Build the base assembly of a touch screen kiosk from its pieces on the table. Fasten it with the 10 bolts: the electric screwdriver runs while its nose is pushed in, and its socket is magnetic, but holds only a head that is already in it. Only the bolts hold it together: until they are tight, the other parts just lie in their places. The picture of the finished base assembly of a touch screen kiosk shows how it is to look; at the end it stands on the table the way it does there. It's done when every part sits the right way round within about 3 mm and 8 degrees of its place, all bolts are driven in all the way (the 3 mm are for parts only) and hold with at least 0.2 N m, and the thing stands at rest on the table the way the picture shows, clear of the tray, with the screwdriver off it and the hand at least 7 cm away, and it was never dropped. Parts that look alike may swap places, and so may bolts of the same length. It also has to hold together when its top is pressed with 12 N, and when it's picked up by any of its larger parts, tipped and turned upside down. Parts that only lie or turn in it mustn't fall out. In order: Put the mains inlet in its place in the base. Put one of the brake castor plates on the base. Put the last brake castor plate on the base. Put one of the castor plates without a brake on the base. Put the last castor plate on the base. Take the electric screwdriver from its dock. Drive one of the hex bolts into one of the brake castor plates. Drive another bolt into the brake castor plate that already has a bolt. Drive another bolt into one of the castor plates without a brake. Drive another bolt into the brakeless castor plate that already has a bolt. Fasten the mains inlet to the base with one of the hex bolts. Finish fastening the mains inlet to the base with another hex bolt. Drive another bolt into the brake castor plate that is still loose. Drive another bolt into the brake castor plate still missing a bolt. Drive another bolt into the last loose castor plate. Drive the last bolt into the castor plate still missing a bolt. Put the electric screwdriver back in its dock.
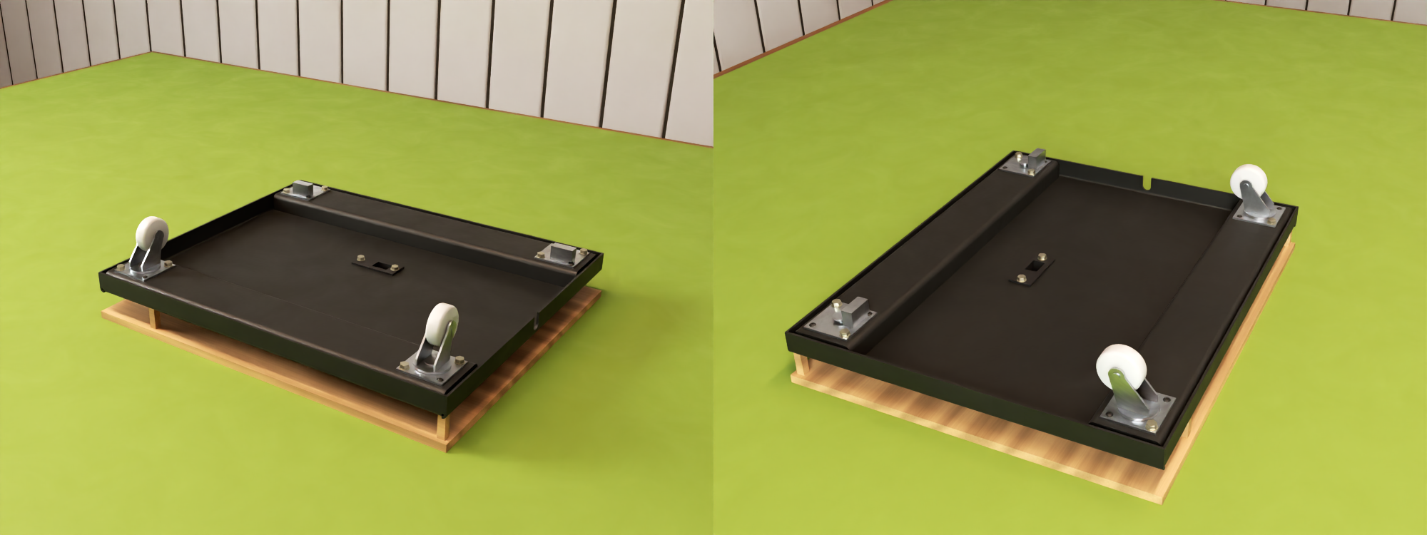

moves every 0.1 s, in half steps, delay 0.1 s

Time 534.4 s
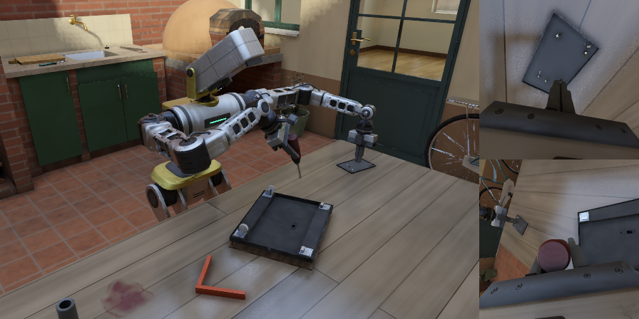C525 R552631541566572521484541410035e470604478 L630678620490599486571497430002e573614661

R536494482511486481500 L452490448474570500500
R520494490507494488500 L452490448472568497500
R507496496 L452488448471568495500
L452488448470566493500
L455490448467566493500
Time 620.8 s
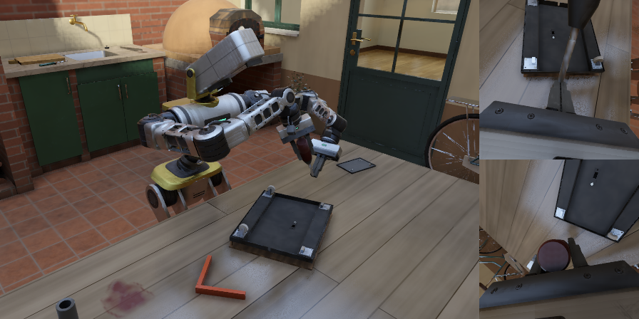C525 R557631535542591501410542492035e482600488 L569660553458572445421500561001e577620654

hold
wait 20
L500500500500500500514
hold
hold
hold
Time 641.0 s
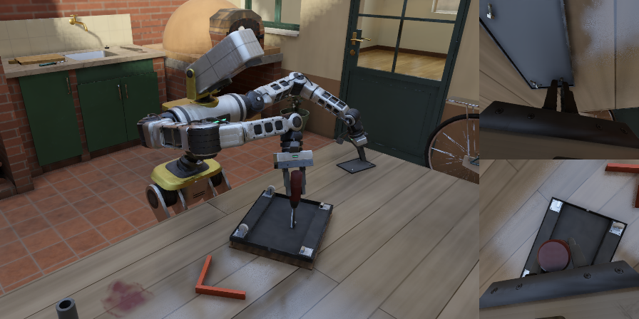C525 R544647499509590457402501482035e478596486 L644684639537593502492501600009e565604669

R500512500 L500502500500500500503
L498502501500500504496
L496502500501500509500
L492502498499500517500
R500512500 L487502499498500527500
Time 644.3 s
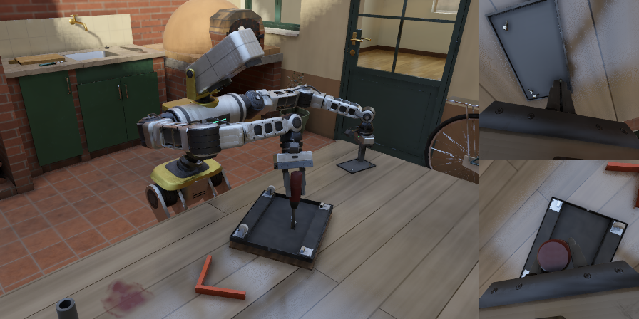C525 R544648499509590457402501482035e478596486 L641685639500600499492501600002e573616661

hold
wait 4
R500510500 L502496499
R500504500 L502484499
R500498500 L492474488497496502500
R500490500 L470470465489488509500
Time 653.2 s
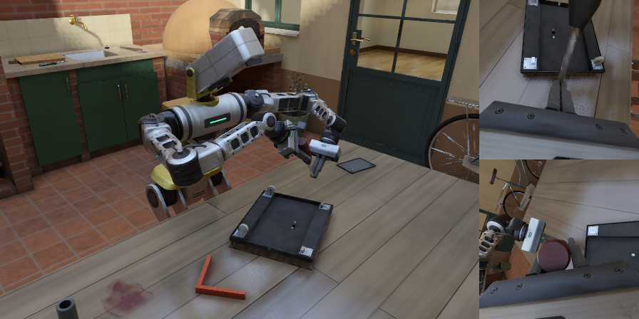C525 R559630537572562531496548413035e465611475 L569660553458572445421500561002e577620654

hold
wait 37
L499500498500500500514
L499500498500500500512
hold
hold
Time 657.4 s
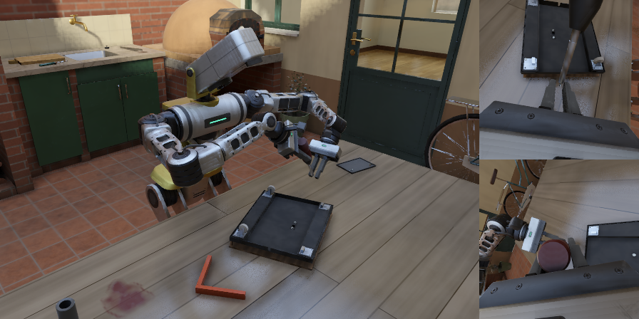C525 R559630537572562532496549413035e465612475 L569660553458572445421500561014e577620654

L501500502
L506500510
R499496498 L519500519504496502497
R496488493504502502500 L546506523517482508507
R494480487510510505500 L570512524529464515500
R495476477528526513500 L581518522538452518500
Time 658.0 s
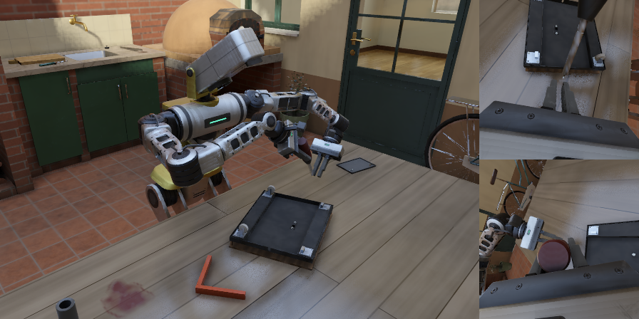C525 R559629537571562532495550413035e465611475 L574661556459574446417495556011e577619655

R496476472543542522500 L583520523543446520500
R497478469551550527500 L581520526545442519500
R497480469551552527500 L577522534544438517503
R497482469551554527500 L569520541540436515500
R498482468551554527500 L562520545539436513496
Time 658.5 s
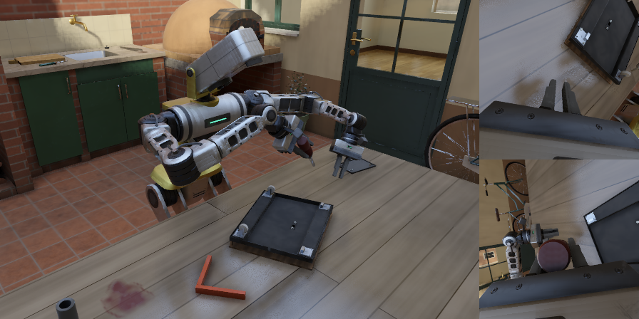C525 R558624529570565529456572446035e463610474 L595666563469586459406466501014e579621650

R498484468549554525500 L557520552537434510500
R498484468549556525500 L554518558536432508500
R498486468548558524500 L548516567535432506500
R498486471548556524500 L542518573533432503500
R497488469548556524500 L536520579529430501500
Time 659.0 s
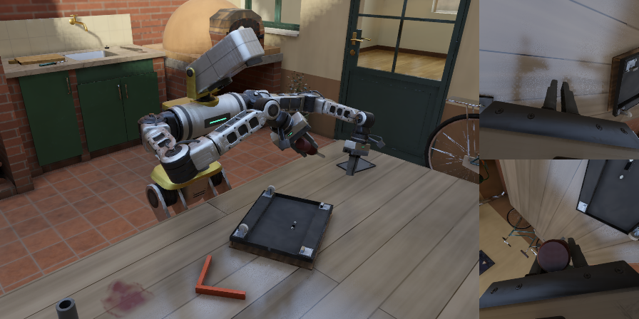C525 R557620520568570524427567512035e462608474 L611671578481595475430469436009e579620651

R498488468547558522500 L533520585528430499500
R498490468547560522500 L528518589527430497500
R498492468547560522500 L522516590523432495500
R497494469546560520500 L515514586519440493500
R494496468545560519500 L510512575516450492500
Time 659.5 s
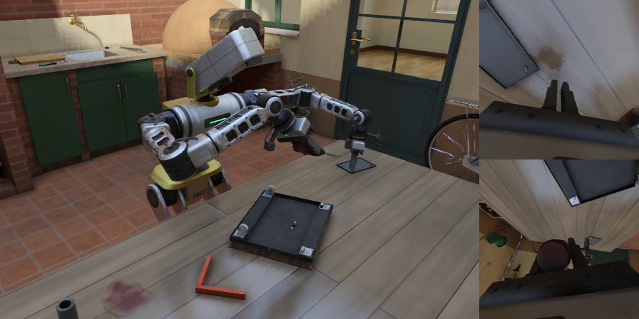C525 R557617512564574520440532574035e462606474 L619676601494599491485490402009e574615659

R496498467545562519500 L508510557513462494500
R498498468545562519500 L503506538508472497500e488496515
R499498469544562517500e496490500 L501504521503486498500
R498500471544562517500
R497500469543564515500
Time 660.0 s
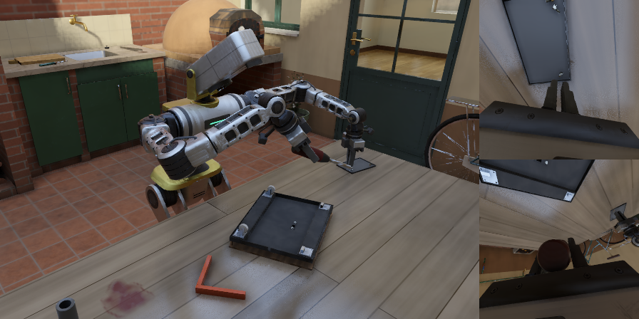C525 R556617503561578516491487599035e461605473 L621678615500600500517500401009e570612665

R497504469543564515500
R498504468543564515500
R497506469541564516500
R497508469540566515500
R498508471539566513500
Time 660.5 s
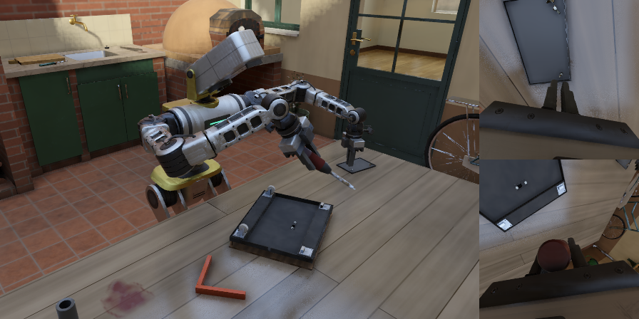C525 R556618496558581512545456578035e460603473 L621678615500600500517500401009e570612665

R497510469541566512500
R497510469540566510500
R496512467538568511500
R496512467538568511500
R497514469537568510500
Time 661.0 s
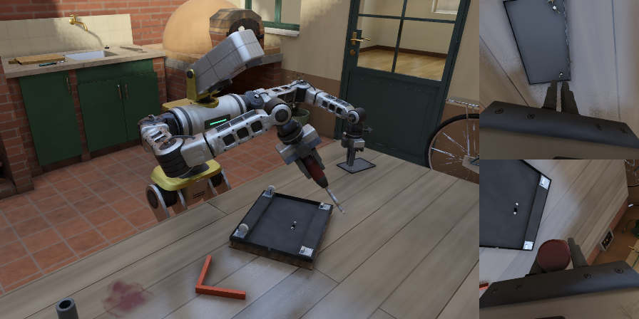C525 R555621487554584508582445517035e459603473 L621678615500600500517500401009e570612665

R496516472537568510500
R496516472536570508500
R496518472534570509500
R497520469534570509500
R497522469535570506500
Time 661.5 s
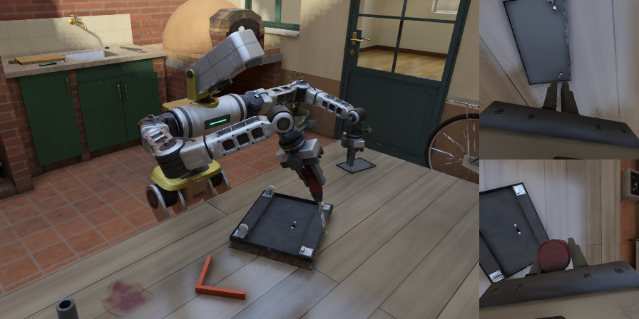C525 R554627478549587504571462441035e459604473 L621678615500600500517500401009e570612665

R497524469534570504500
R498522471529566505500
R499514479519546504500
R498506489511524502500
R498502494507514500500
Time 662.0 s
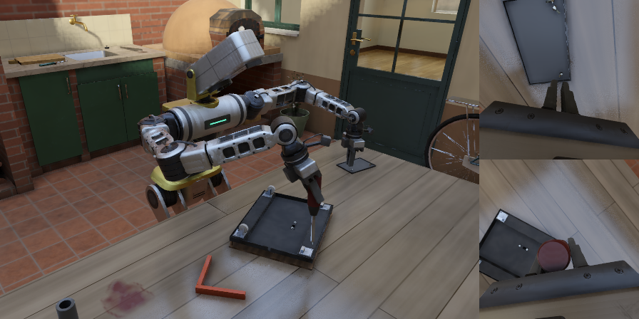C525 R553633470546589500525487404035e460606473 L621678615500600500517500401009e570612665

R500502496506514501500
R500502496506514501500e511528502
R502502499504512500500e525562510
R503502498504510500500e544590524 Le500504500
R499506491506514501500e550592534
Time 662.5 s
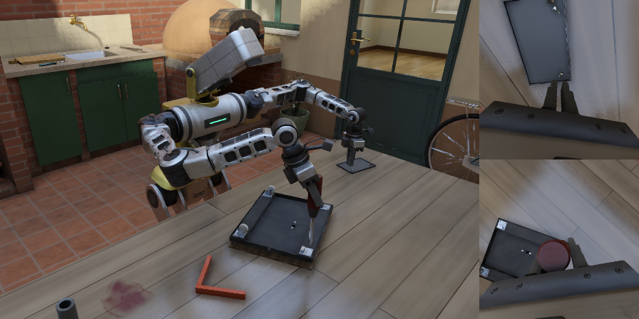C525 R553634469545589499513493401035e462613474 L621678615500600500517500401009e570612665

R495506489507518500500e537562531
R496512491507516500500e525542524
R500514493506514501500e525536524
R500520496506512501500e523534525
R499510498503508501500
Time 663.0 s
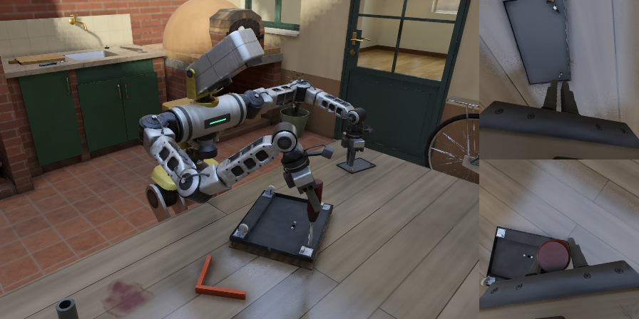C525 R553636467545589499500499400035e472630481 L621678615500600500517500401009e570612665

hold
hold
R500498500
hold
R500498500
hold
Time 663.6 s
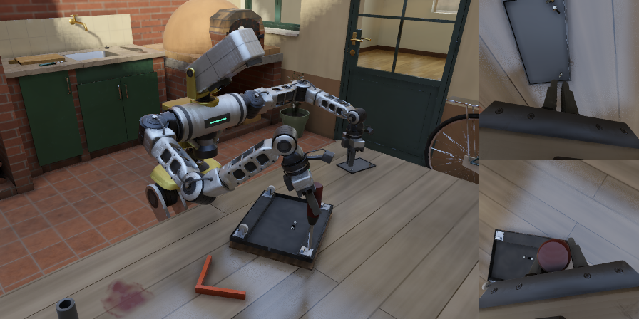C525 R553638466544590498495500400035e473632483 L621678615500600500517500401009e570611665

hold
hold
hold
hold
hold
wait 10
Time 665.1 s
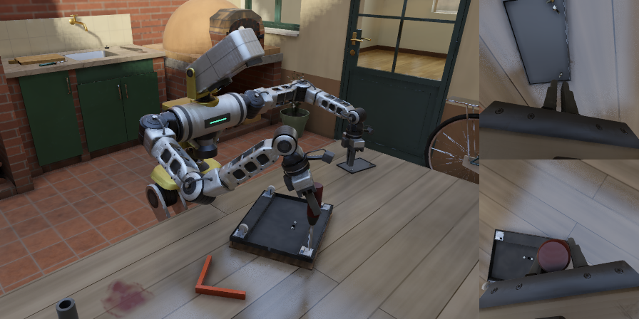C525 R553638466544590498496500400035e473632483 L621678615500600500517500401009e570611665

hold
hold
hold
hold
hold
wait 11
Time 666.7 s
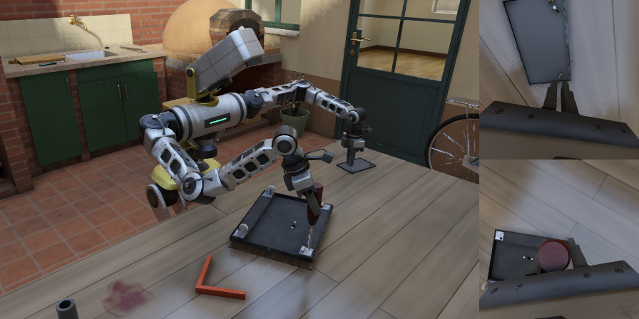C525 R553638466544590498496500400035e473632483 L621678615500600500517500401009e570611665

hold
hold
hold
hold
hold
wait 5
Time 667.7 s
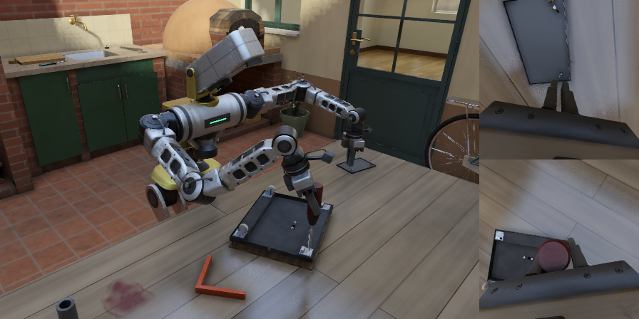C525 R553638466544590498496500400035e473632483 L621678615500600500517500401009e570611665

hold
hold
hold
hold
hold
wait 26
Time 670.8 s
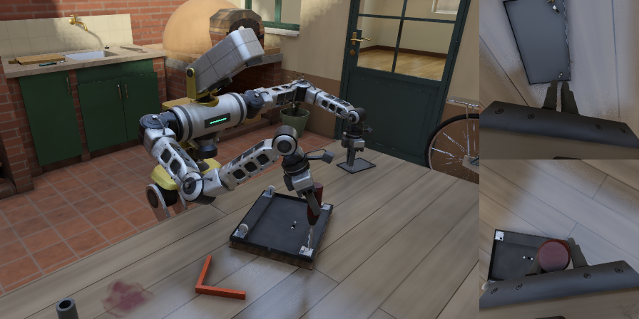C525 R553638466544590498496500400035e473632483 L621678615500600500517500401009e570611665

hold
hold
hold
hold
hold
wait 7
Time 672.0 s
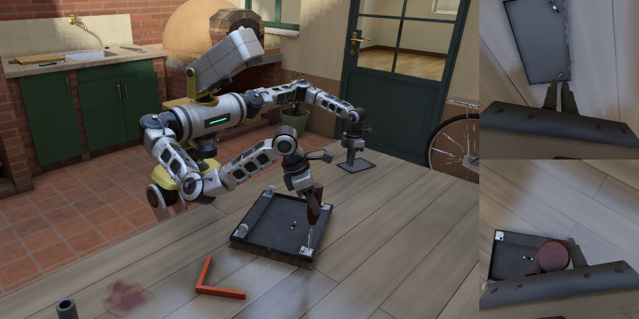C525 R553638466544590498496500400035e473632483 L621678615500600500517500401009e570611665

hold
hold
hold
hold
hold
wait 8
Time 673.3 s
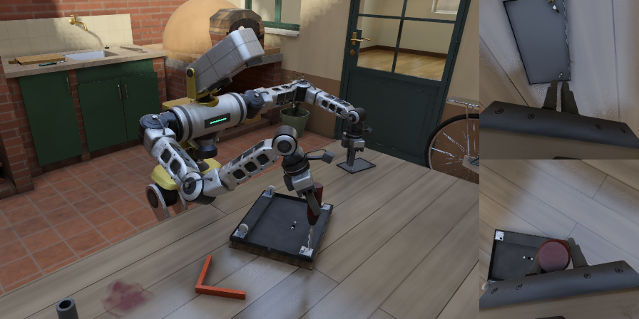C525 R553638466544590498496500400035e473632483 L621678615500600500517500401009e570611665

hold
hold
hold
hold
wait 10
R500500496
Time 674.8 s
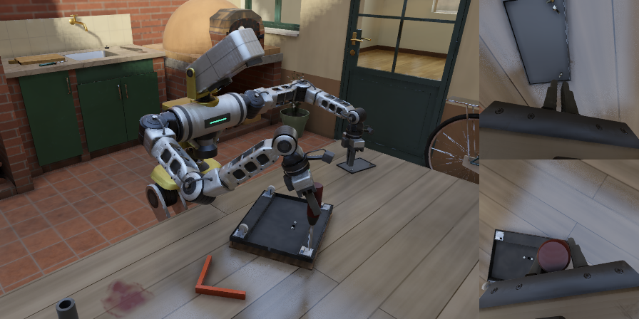C525 R553638466544590498496500400035e473632483 L621678615500600500517500401009e570611665

R501504490501500502500
R501504490
R501504494
R501504497
R501504497
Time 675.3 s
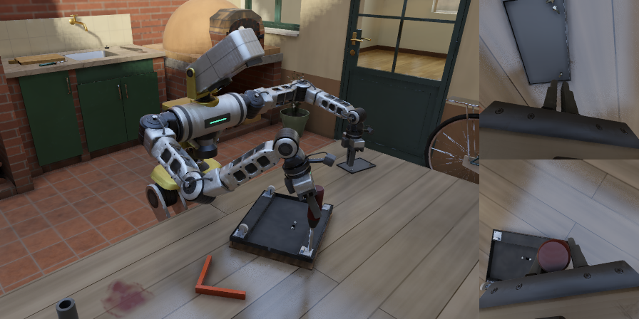C525 R553639464543590499496501400035e473631483 L621678615500600500517500401009e570611665

R500504500
R498504501
R498504501
R500502500
hold
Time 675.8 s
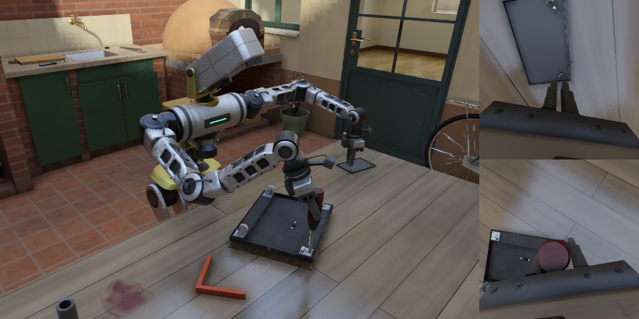C525 R553641464543590499496501400035e473632483 L621678615500600500517500401009e570611665

hold
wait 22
R503500501
hold
R503500501
R504500500
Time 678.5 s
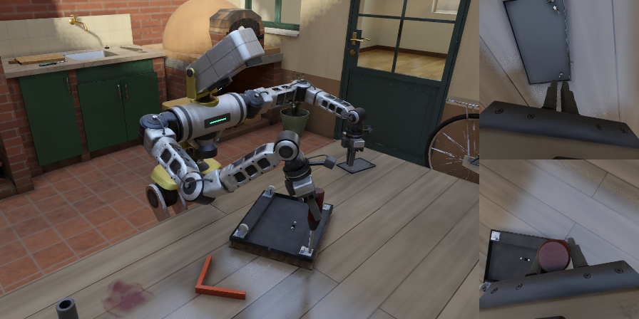C525 R554641464543590499495501400035e473632483 L621678615500600500517500401009e570611665

R506498501
R504498502
R500496504
R498496504501500497500
R497496502
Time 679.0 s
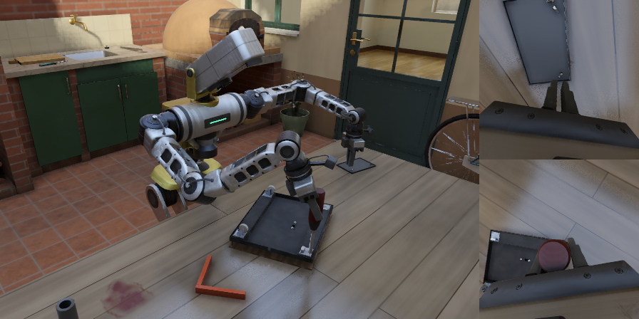C525 R554641464543590498495500400035e474632483 L621678615500600500517500401009e570611665

R496496500
R494498499
R498498497
R500498496
R501498497
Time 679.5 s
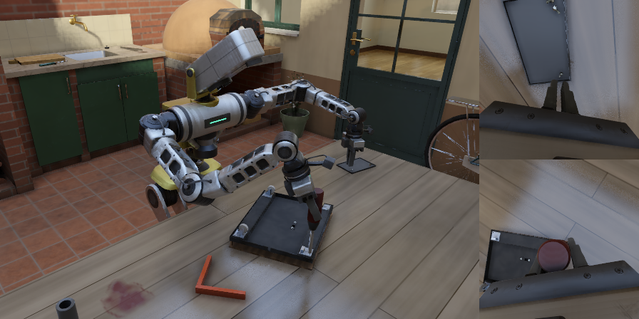C525 R553641464544590499496501400035e473633483 L621678615500600500517500401009e570611665

R503498498
hold
R503500501
R501500502
R499500503
